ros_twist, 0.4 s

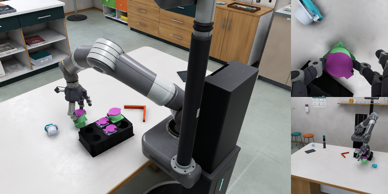R 604 193 85, 0 1 -100, 56 -83 0, 56, tips 0 -41 175, 30 94 176, 0 38 178, -30 95 176. Base. Camera -377 686 915, 57 -59 -57, -71 -70 1

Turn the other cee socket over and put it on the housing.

twist: {linear: {x: -0.001, y: -0.003, z: 0.021}, angular: {x: 0.00, y: 0.00, z: 0.04}}
gripper: {position: 0.041}
thumb: {thumb_x: 0.000, thumb_y: 0.000, thumb_z: 0.000}
index: {index_x: 0.000, index_y: 0.000, index_z: 0.000}
middle: {middle_x: 0.000, middle_y: 0.000, middle_z: 0.000}
ring: {ring_x: 0.000, ring_y: 0.000, ring_z: 0.000}
cmd_vel: {linear: {x: 0.000, y: 0.000}, angular: {z: 0.000}}
